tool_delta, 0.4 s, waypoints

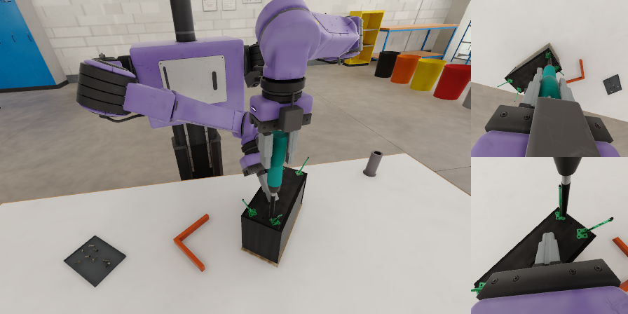R 82 407 409, 30 69 -66, -91 0 -41, 0. L 71 238 346, 0 100 -1, -95 0 -30, 36. Base. Camera 1334, -2 56 83, 100 4 0

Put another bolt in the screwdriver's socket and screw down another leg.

R498501502500499500500 L499500500500500500464 B500500500
